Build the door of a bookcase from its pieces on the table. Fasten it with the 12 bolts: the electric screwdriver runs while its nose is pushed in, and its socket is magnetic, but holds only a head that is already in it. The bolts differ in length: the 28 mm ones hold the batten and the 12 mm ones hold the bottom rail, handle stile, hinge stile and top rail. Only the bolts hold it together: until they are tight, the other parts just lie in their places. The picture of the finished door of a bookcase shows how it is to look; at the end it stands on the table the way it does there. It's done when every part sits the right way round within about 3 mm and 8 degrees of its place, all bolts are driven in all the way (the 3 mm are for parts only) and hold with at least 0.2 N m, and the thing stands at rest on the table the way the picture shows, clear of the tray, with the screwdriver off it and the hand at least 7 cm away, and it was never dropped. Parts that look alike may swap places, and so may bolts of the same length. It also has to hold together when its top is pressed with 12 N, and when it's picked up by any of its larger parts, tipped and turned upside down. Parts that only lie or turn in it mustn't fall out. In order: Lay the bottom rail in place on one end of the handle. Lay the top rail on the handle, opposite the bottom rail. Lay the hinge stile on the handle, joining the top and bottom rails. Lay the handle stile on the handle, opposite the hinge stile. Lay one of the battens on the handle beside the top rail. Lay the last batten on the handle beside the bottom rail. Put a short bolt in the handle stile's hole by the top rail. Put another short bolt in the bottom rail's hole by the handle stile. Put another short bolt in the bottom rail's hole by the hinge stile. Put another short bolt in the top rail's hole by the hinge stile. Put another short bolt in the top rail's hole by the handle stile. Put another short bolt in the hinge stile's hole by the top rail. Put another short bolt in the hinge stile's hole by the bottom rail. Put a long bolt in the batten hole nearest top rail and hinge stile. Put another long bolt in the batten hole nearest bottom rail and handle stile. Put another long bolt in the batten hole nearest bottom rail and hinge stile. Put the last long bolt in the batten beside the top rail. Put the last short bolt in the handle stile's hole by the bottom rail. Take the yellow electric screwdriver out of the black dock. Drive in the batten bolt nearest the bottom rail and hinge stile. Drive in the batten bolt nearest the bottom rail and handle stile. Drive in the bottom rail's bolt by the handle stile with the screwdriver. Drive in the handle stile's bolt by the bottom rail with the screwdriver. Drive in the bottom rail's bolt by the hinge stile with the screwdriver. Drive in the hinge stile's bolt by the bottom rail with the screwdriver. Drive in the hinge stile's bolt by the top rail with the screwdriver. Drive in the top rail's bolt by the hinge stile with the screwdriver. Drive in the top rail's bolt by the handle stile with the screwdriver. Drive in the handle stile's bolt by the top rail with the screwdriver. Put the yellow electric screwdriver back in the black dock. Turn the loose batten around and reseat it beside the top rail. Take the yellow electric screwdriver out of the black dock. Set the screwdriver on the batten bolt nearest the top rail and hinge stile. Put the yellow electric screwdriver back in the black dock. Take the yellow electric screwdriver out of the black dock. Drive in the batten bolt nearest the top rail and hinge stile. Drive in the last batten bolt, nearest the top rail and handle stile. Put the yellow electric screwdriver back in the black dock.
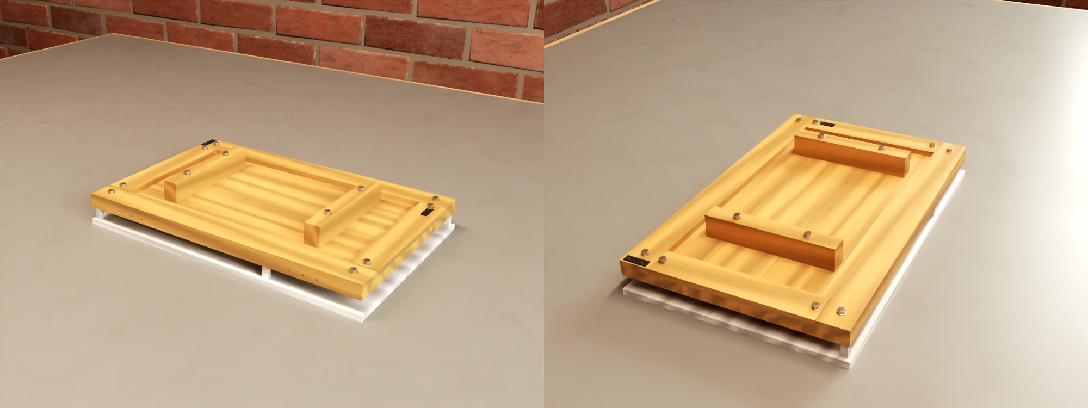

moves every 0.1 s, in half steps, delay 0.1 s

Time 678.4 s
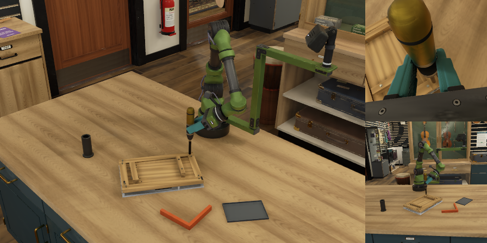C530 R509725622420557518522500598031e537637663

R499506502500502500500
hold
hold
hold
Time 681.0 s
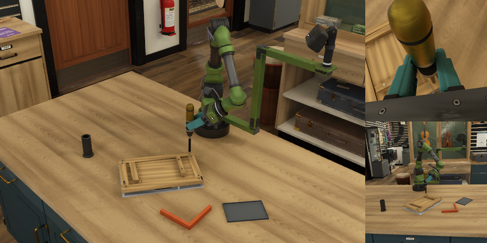C530 R508721622419557514517500599031e537635669

R491500507
R494498504
hold
hold
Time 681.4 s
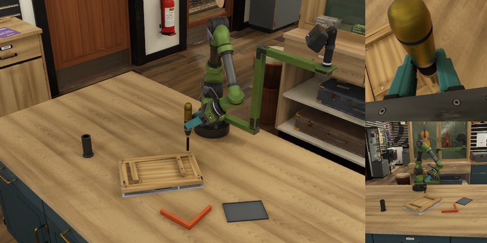C530 R506721624419557514517500599031e537635670

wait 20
R492494499
R480488496
R458480492
R441474487499502502500
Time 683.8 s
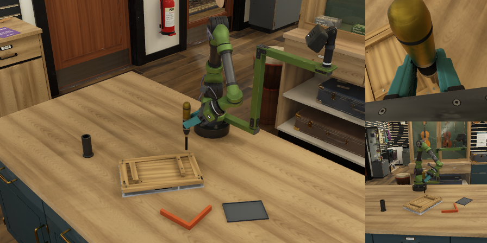C530 R504720624419557514517499599031e537635671

R422470484499504502500
R410468481500504500500
R404476481500504500500
R400484480
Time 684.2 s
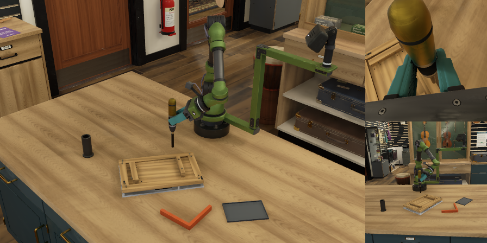C530 R488714620420558516520499598031e535634673

R400492480499502502500
R400498480499504502500
R400504480499504502500
R401512478500504500500
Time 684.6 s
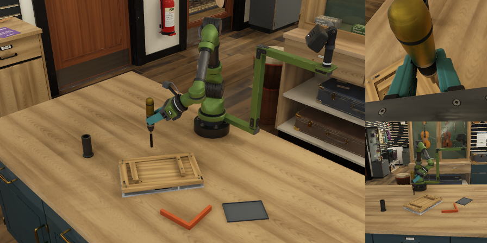C530 R467712616420557519522500597031e530636668

R405520479500504500500
R410528483
R424528485499502502500
R443524486
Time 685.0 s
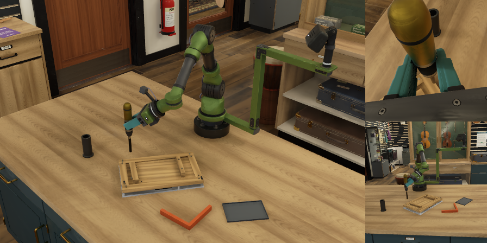C530 R446716612421557521525499597031e521640658

R470516490
hold
R499500497500500500500
hold
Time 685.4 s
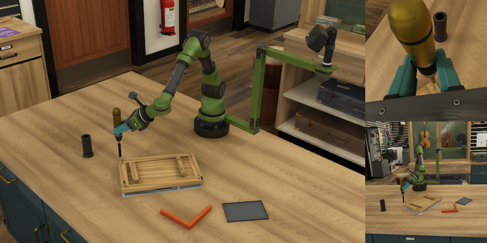C530 R438720611421557521526500597031e517643653

hold
hold
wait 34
R503498499
R503500497
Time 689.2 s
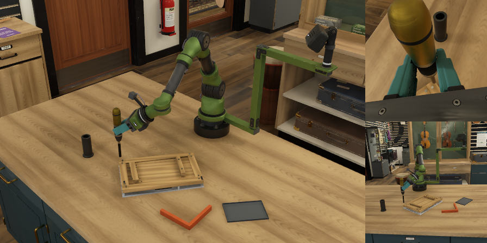C530 R438720610421557522526500597031e517643653

R507502494
R510502491
R511502489
R510504491
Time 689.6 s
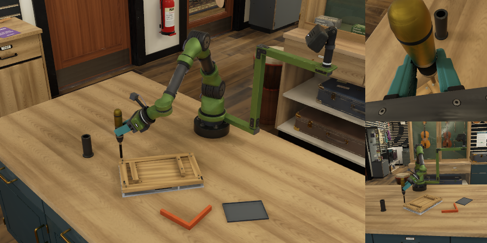C530 R439720609421557522526500597031e517644652

R507504494
hold
hold
hold
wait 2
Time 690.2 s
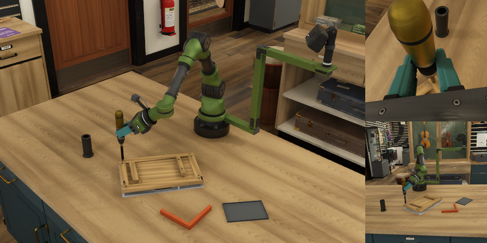C530 R441721608421557522526500597031e517644651

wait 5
R500502500
R500504500
R500506500
R500506500
R500506500
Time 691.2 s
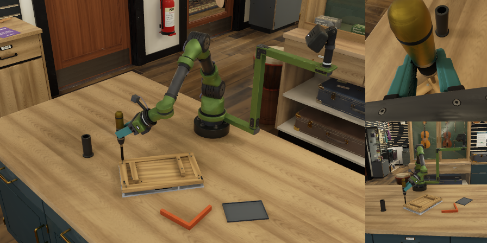C530 R440722608421557522526500597031e517644651

R502508501
R500506500
R501508498
R501508498
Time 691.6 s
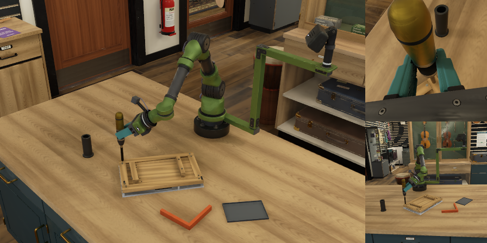C530 R440723608421557522526499597031e517645650

R501508498
hold
hold
hold
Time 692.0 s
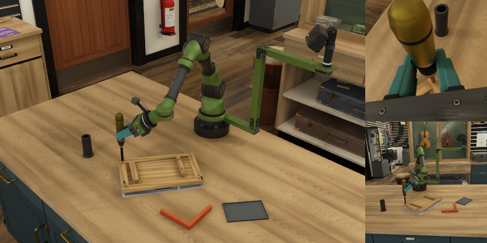C530 R440724608421557522526499596031e517645650

hold
hold
hold
hold
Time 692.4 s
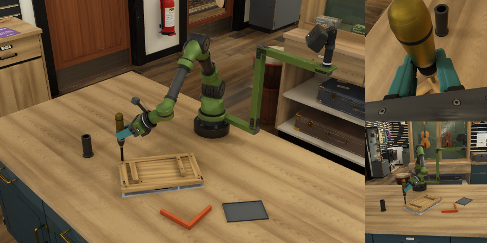C530 R440724608421556522526499596031e517645649

hold
hold
hold
hold
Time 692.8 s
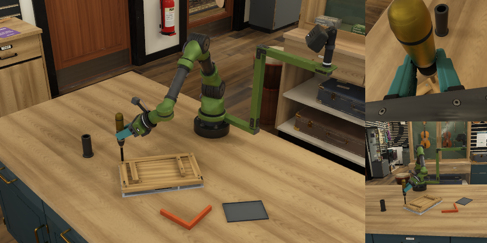C530 R440724608421557522526499596031e517645649

hold
hold
hold
hold
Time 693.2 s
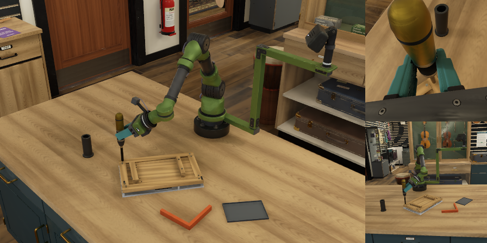C530 R440724608421557522526499596031e517645649

hold
R500504500
R497504501
R497506501
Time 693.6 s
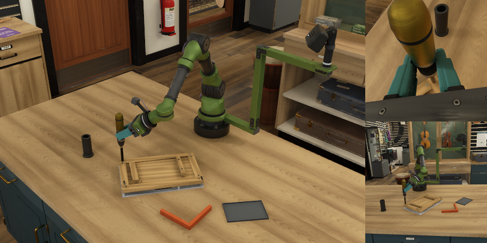C530 R440724608421557522526499597031e517645649

hold
R499506502
R499508502
hold
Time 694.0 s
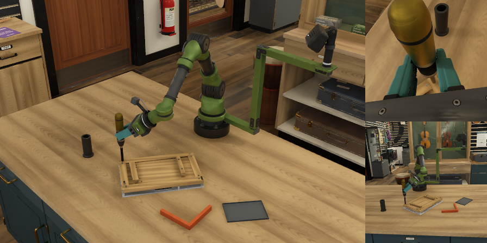C530 R440724608421557522526499597031e517645650

R500506500
hold
hold
hold
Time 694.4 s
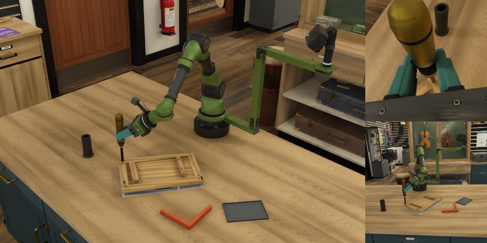C530 R440724608421557522526499597031e517645650

hold
hold
hold
R499506502
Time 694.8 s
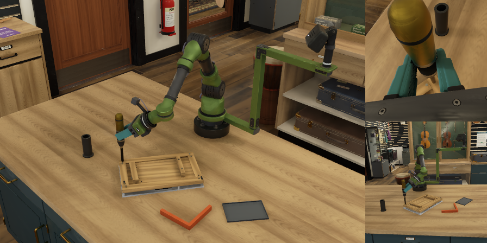C530 R440724608421557522526499597031e517645650

hold
R500508500
hold
hold
